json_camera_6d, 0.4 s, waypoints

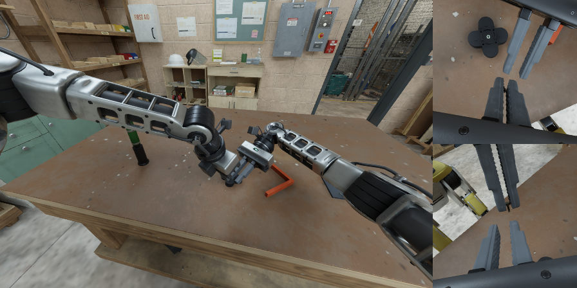R 62 106 457, -68 69 -23, -64 -42 64, 15. L 28 93 432, 30 61 73, 72 36 -60, 6. Base. Camera 444, 0 -82 -57
{"right": {"position": [0.062, 0.106, 0.457], "rotation": [-0.347, -0.581, -0.736, -0.642, -0.425, 0.638], "gripper": 0.015}, "left": {"position": [0.028, 0.093, 0.432], "rotation": [0.629, -0.702, 0.333, 0.717, 0.358, -0.598], "gripper": 0.006}, "base": [0.000, 0.000, 0.000]}

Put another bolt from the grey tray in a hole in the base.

{"right": {"position": [0.144, 0.105, 0.471], "rotation": [-0.625, -0.504, -0.596, -0.505, -0.321, 0.801], "gripper": 0.017}, "left": {"position": [0.034, 0.087, 0.476], "rotation": [0.339, -0.684, 0.646, 0.914, 0.077, -0.398], "gripper": 0.000}, "base": [0.000, 0.000, 0.000]}
